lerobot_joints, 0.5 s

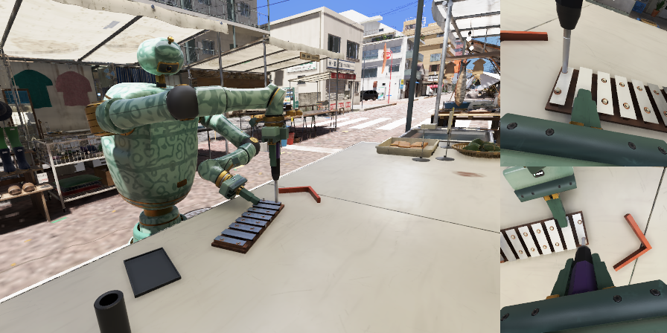R joints 110 4 -94 67 132 -109 97, 570 9 167, 0 -1 -100, -2 100 -1, 29. L joints 70 7 -99 104 35 -122 -39, 511 -34 33, 88 0 -47, 0 -100 1, 0. Torso joints 223. Base. Camera 874 -787 374, -43 87 -25, 90 44 -5
{"right_j1.pos": 110.0, "right_j2.pos": 3.6, "right_j3.pos": -94.2, "right_j4.pos": 66.7, "right_j5.pos": 132.4, "right_j6.pos": -108.8, "right_j7.pos": 96.7, "right_grip.pos": 26, "left_j1.pos": 69.7, "left_j2.pos": 7.1, "left_j3.pos": -99.1, "left_j4.pos": 104.5, "left_j5.pos": 35.3, "left_j6.pos": -121.6, "left_j7.pos": -39.4, "left_grip.pos": 0, "t1.pos": 222.6, "forward.pos": 0.0, "left.pos": 0.0, "turn_left.pos": 0.0}

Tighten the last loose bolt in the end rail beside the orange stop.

{"right_j1.pos": 112.4, "right_j2.pos": 5.6, "right_j3.pos": -94.1, "right_j4.pos": 72.1, "right_j5.pos": 134.5, "right_j6.pos": -109.0, "right_j7.pos": 100.3, "right_grip.pos": 17, "left_j1.pos": 69.7, "left_j2.pos": 7.2, "left_j3.pos": -99.5, "left_j4.pos": 103.5, "left_j5.pos": 36.2, "left_j6.pos": -119.8, "left_j7.pos": -39.9, "left_grip.pos": 0, "t1.pos": 221.9, "forward.pos": 0.0, "left.pos": 0.0, "turn_left.pos": 0.0}
